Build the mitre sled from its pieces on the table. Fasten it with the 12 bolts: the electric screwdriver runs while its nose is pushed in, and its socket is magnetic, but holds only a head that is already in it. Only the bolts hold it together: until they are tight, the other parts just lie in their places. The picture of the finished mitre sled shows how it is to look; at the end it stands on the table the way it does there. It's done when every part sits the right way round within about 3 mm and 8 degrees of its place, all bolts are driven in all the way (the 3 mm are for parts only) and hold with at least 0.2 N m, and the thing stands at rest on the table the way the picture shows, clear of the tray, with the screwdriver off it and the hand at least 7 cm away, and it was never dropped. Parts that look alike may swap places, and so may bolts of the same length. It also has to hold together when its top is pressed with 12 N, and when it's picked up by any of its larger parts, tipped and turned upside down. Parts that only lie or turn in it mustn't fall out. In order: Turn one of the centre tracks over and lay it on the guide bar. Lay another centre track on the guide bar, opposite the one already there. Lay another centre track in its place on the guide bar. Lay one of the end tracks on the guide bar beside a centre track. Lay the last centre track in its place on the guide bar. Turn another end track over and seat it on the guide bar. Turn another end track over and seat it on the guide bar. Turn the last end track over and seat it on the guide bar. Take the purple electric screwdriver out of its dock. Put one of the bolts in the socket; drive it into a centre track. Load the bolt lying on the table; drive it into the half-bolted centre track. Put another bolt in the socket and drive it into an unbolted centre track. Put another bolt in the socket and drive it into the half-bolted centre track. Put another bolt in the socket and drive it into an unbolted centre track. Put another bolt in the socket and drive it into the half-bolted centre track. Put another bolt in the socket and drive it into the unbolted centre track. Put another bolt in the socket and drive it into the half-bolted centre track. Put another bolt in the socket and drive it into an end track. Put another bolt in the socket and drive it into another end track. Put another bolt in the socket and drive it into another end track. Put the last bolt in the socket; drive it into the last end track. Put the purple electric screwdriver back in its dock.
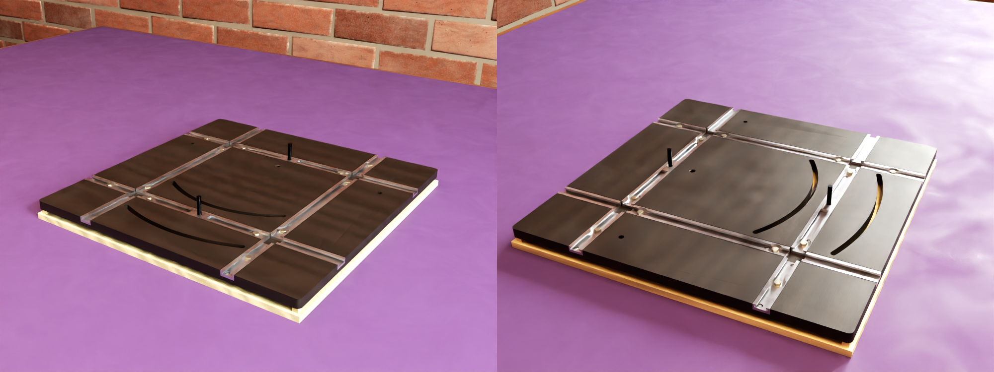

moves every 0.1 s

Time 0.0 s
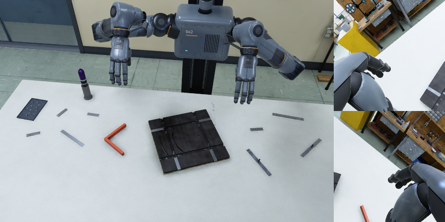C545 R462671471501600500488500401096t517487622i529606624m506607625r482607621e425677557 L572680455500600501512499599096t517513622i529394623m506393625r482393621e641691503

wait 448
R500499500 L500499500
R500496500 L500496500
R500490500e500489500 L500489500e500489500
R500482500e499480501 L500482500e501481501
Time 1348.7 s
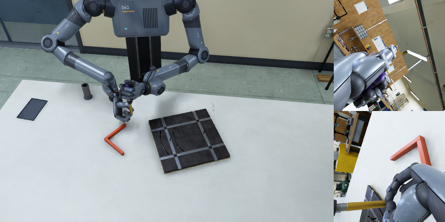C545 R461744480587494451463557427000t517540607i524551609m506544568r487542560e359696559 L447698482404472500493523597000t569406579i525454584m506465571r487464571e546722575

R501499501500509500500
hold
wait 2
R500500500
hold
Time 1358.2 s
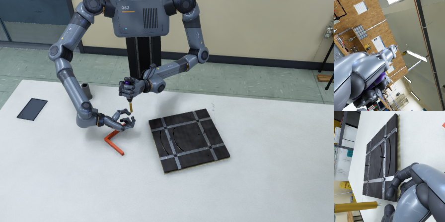C545 R461744481578493563555557439002t517533607i525560609m506544575r487541566e373697540 L447694482404472500493523597000t569406579i525454584m506465571r487464571e546723575

hold
hold
hold
hold
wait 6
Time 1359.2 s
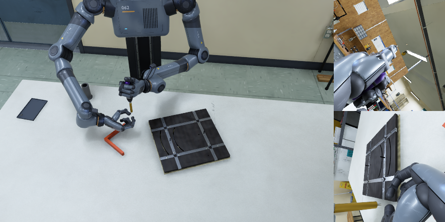C545 R461744481578493563555557439002t517533607i525560609m506544575r487541566e373697540 L447694482404472500493523597000t569406579i525454584m506465571r487464571e546723575

hold
hold
hold
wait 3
L502499501
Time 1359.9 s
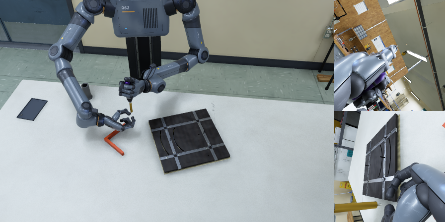C545 R461744481578493563555557439002t517533607i525560609m506544575r487541566e373697540 L447694482404472500493523597000t569406579i525454584m506465571r487464571e546723575

L504499502500499499500
R499501499 L507500502
R497501498 L508499502
R492501496 L511499502500499500500
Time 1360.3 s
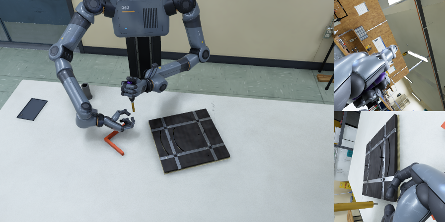C545 R460744481578493563555557439002t517533607i525560609m506544575r487541566e373697539 L449694483404472499492523597000t569406579i525454584m506465571r487464571e548722576

R486502496499501501500 L514499502500498500500
R476503497498502502500e491494503 L517500503500498500500
R468503498498502502500 L519499504499498500500
R461503501498503502500 L522500505500497499500
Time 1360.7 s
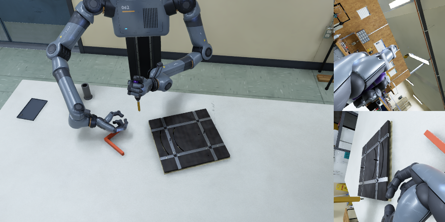C545 R451746479579496561552557436002t517533607i525560609m506544575r487541566e370695541 L457694484404472496489523597000t569406579i525454584m506465571r487464571e552721580

R456503506497504503500 L524500504500497499500
R453503510496505504500 L526501504500497500500
R452502510496505504500e475485521 L526501505500497500500
R451502510497505504500 L527502505500497500500
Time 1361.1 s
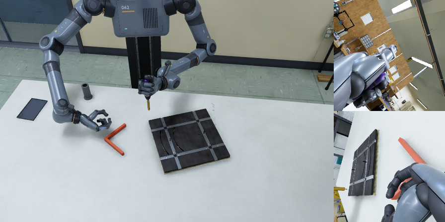C545 R431747482584504555544556430002t517533607i525560609m506544575r487541566e360691550 L468695485404472491484522596000t569406579i525454584m506465571r487464571e558719587

R451502510497505504500 L527503505500497500500
R452503510497505504500 L527503505499497500500
R452503511497505505500 L527504505499497500500
R452503511497505505500e487485516 L528504505500497500500
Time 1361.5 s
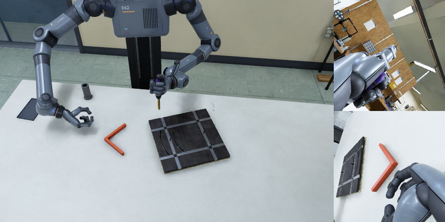C545 R409749486587512547533556424002t517533607i525560609m506544575r487541566e352685559 L481696487405472486479523595000t569406579i525454584m506465571r487464571e565716593

R450504511497505504500 L527504504500497500500
R450504510496505506500 L527505504500497499500
R452505510496504508500 L527506504500497499500
R453503509494504510500e491483511 L527506504500497500500
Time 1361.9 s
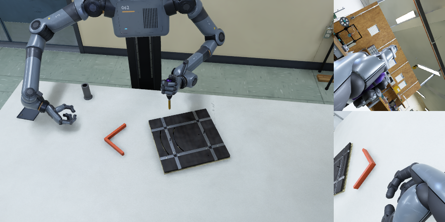C545 R387751491589523540522554419002t517533607i525560609m506544575r487541566e348679566 L493699489406472482475523594000t569406579i525454584m506465571r487464571e571711599

R453502509492504513500 L527506505500497500500
R453501509491503516500 L527505506500497500500
R454502510491502518500 L526505507500497500500
R453501511490502519500 L526506505500497500500
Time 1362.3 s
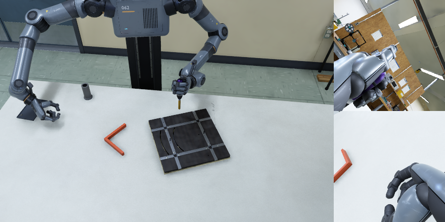C545 R366753494582548531506546411002t517533607i525560609m506544575r487541566e344669572 L505702491407472477471522593000t569406579i525454584m506465571r487464571e575706604

R452500512489502519500 L526506503500497500500
R453500511489503519500e496471512 L526506503500497500500
R454501511490503519500 L525507503500497500500e503494508
R455502511490502520500e498483515 L521509503500498499500
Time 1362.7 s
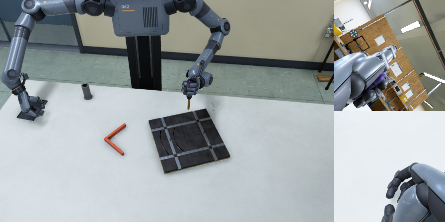C545 R345754499565574518491530405002t517533607i525560609m506544575r487541566e342657578 L517705492408472473466522591000t569406579i525454584m506465571r487464571e577702608

R456502511490502520500e499491520 L517511502500498499500
R455501511490503519500e499495521 L514509502499498500500e501499502
R456504511490503518500 L511511503
R463506509491502516500 L508511502501499500500
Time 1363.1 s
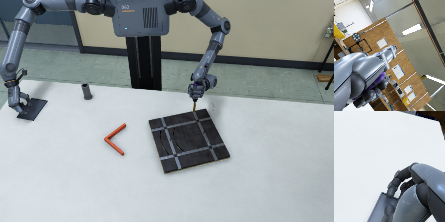C545 R324756503541591503481512402002t517533607i525560609m506544575r487541566e341655586 L523710493409472471464523591000t569406579i525454584m506465571r487464571e578701609

R470508506492502514500 L506509501
R478512505495502510500 L504509502500499499500
R486512503497501506500 L502506501
R493511501 L501505501
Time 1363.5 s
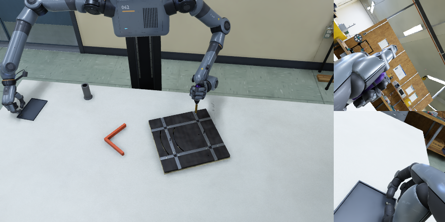C545 R313760505526596494478500402002t517533607i525560609m506544575r487541566e342658590 L525714494409472470463523590000t569406579i525454584m506465571r487464571e578701609

R498508500499500501500 L500504500
R500504499 L500503500
hold
hold
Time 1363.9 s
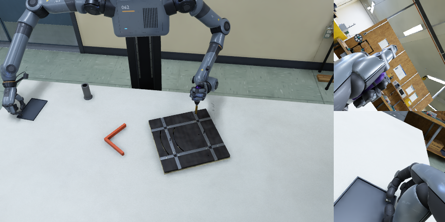C545 R313762505525597494478499402002t517533607i525560609m506544575r487541566e342661590 L526715494409472470463523590000t569406579i525454584m506465571r487464571e578702608

hold
hold
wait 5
L499500500
hold
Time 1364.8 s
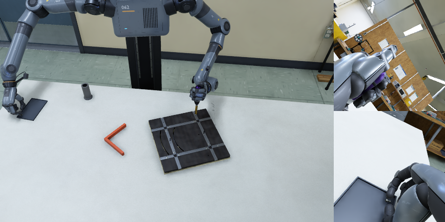C545 R313762505525597494478499402002t517533607i525560609m506544575r487541566e342661590 L525715494409472470463523590000t569406579i525454584m506465571r487464571e577702608

L499500500
L499501499
hold
L500502500
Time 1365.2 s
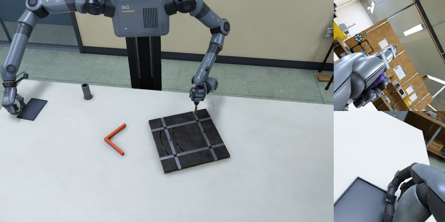C545 R313762505525597494478499402002t517533607i525560609m506544575r487541566e342661590 L525716493409472470463523590000t569406579i525454584m506465571r487464571e577702608

L500503500
L500503500
L499503501
L499504501
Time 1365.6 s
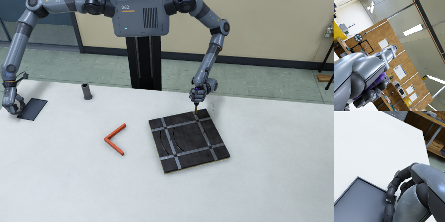C545 R313762505525597494478499402002t517533607i525560609m506544575r487541566e342661590 L525717494409472470463523590000t569406579i525454584m506465571r487464571e577702608

L500499500
hold
hold
hold
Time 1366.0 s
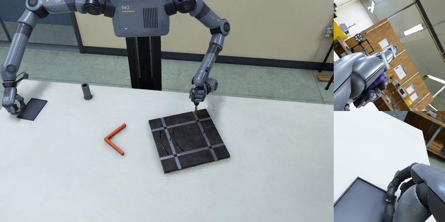C545 R313762505525597494478499402002t517533607i525560609m506544575r487541566e342661590 L525717493409472470463523590000t569406579i525454584m506465571r487464571e577702608

hold
hold
L500499500500500500500
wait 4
L500500501
hold
L499500502
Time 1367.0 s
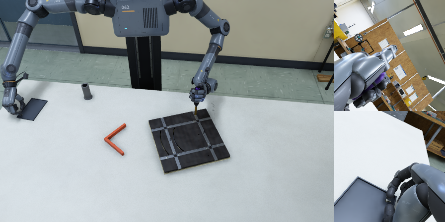C545 R313762505525597494478499402002t517533607i525560609m506544575r487541566e342661590 L525717494409472470463523590000t569406579i525454584m506465571r487464571e577702608

hold
hold
L500500500
L499500499
L500500498
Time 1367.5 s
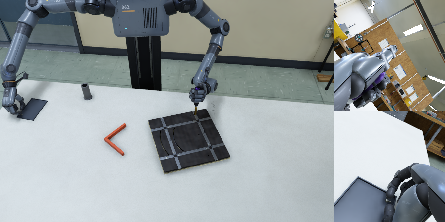C545 R313762505525597494478499402002t517533607i525560609m506544575r487541566e342661590 L525717494409472470463523590000t569406579i525454584m506465571r487464571e577703608

L501500499
L502501500
L501501502
hold
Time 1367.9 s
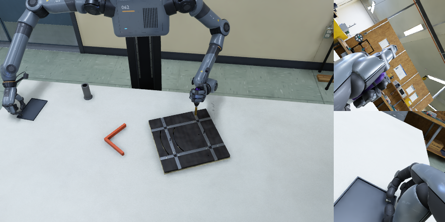C545 R313762505525597494478499402002t517533607i525560609m506544575r487541566e342661590 L525718494409472470463522590000t569406579i525454584m506465571r487464571e577703608

L498500501
L498500500
L498500499
L500500498
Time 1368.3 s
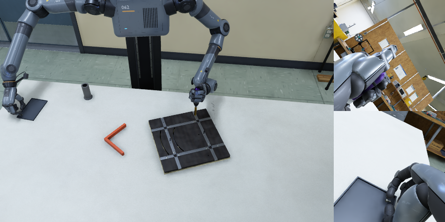C545 R313762505525597494478499402002t517533607i525560609m506544575r487541566e342661590 L525718494409472470463523590000t569406579i525454584m506465571r487464571e577703608

L502500499
hold
L501500502
L500501502
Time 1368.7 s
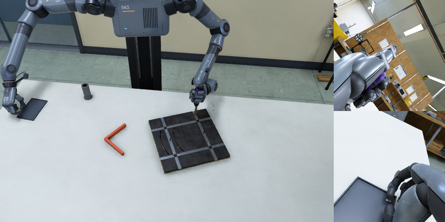C545 R313762505525597494478499402002t517533607i525560609m506544575r487541566e342661590 L525718494409472470463522590000t569406579i525454584m506465571r487464571e577703608

L499501501
hold
L499500499
L500500499
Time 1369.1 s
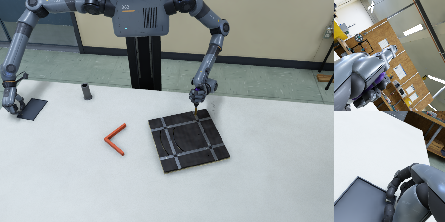C545 R313762505525597494478499402002t517533607i525560609m506544575r487541566e342661590 L525718494409472470463523590000t569406579i525454584m506465571r487464571e577703608

hold
hold
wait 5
Le505496497
hold
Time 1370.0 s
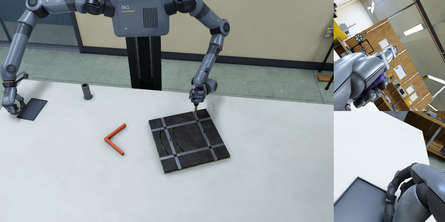C545 R313763505525597494478499402002t517533607i525560609m506544575r487541566e342661590 L525718494409472470463523590000t569406579i525454584m506465571r487464571e578702607

L501502500
L501504501
hold
L501504501
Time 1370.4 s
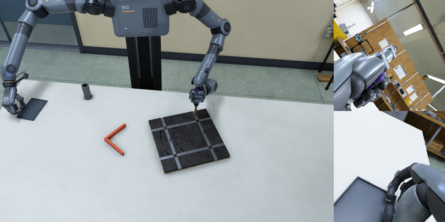C545 R313762505525597494478499402002t517533607i525560609m506544575r487541566e342661590 L525718494409472470463523590000t569406579i525454584m506465571r487464571e578702607

L501505500
hold
L501504501
L501505501
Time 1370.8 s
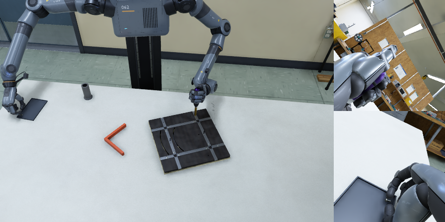C545 R313763505525597494478499402002t517533607i525560609m506544575r487541566e342661590 L525719494409473470463523590000t569406579i525454584m506465571r487464571e578702607

L501505500501500501500
hold
hold
L501505500502500501500
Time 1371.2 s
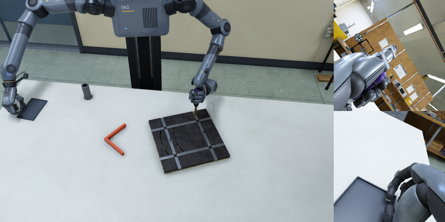C545 R313763505525597494478499402002t517533607i525560609m506544575r487541566e342661590 L525719494409473470463523590000t569406579i525454584m506465571r487464571e578702606

L501506500503500500500
L502505500504500500500
L502505500
L502506501503499501500
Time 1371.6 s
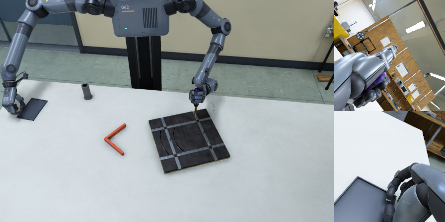C545 R313763505525597494478499402002t517533607i525560609m506544575r487541566e342661590 L525720494408475470464521591000t569406579i525454584m506465572r487463572e579701607

hold
L501505501503500500500
hold
hold
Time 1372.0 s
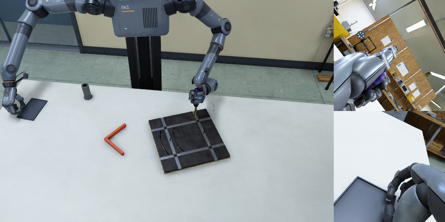C545 R313763505525597494478499402002t517533607i525560609m506544575r487541566e342661590 L524720494408476470464521591000t569406579i525454584m506465572r487463572e579701607

hold
hold
L502505501
hold
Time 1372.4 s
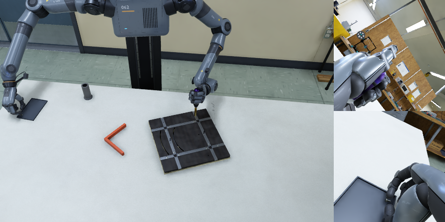C545 R313763505525597494478499402002t517533607i525560609m506544575r487541566e342661590 L524720494408475470464521591000t569406579i525454584m506465572r487463572e579701607

L502506501
hold
hold
hold
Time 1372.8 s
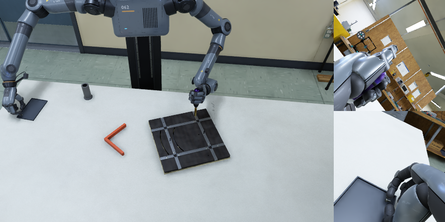C545 R313763505525597494478499402002t517533607i525560609m506544575r487541566e342661590 L524720494408475470464521591000t569406579i525454584m506465572r487463572e579701607

L502506501
hold
hold
L502506501
